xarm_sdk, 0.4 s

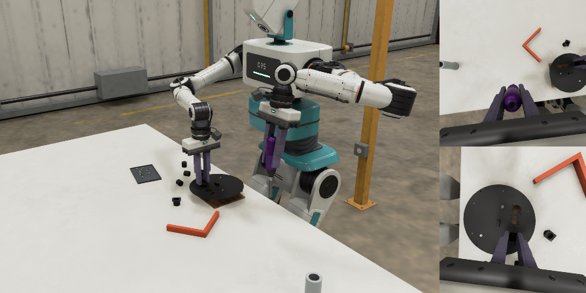R 422 25 61, -1 0 -100, 100 4 -1, 21. L 360 334 236, 17 0 -98, 5 -100 0, 33. Base. Camera 1081 1237 751, -48 -79 -38, -85 52 -2
right.set_servo_cartesian([421.8, 25.0, 61.4, -179.6, 0.1, 92.4])
right.set_gripper_position(141)
left.set_servo_cartesian([359.7, 334.1, 235.6, 179.8, -10.0, 2.8])
left.set_gripper_position(222)
base.move(0.0, 0.0, 0.0)

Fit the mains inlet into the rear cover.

right.set_servo_cartesian([421.4, 25.1, 52.1, -179.6, 0.1, 92.4])
right.set_gripper_position(2)
left.set_servo_cartesian([359.4, 334.0, 236.6, 179.8, -10.0, 2.8])
left.set_gripper_position(154)
